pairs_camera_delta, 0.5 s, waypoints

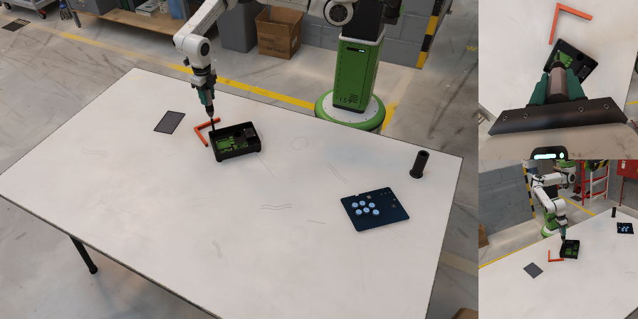R -123 -237 1452, 10 69 72, 57 -63 52, 33. Base. Camera 1897, -9 -68 -73

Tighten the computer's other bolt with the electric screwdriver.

position x=+1 y=+7 z=+8 rotation rx=+0.1 ry=-0.1 rz=+0.1 grip=-33 | base forward=+0 left=+0 turn_left=+0.0
